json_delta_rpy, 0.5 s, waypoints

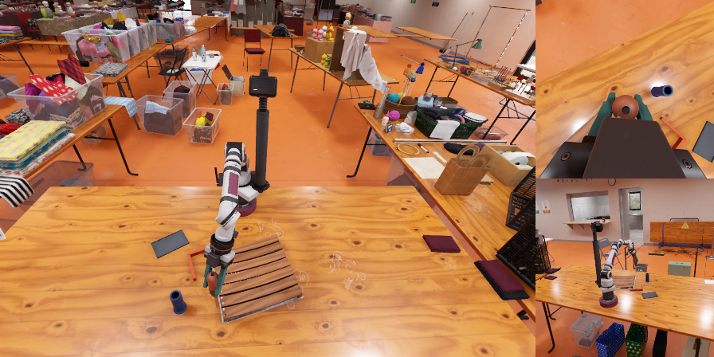R 465 366 233, 41 9 -91, 23 -97 1, 34. Camera 667 728 979, -61 -50 -62, -66 75 5

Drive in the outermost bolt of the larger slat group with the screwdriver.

{"arm": {"position": {"x": -8.3, "y": 14.2, "z": -31.1}, "rotation": {"roll": 0.0, "pitch": 0.0, "yaw": 1.5}, "grip": 0.00}}
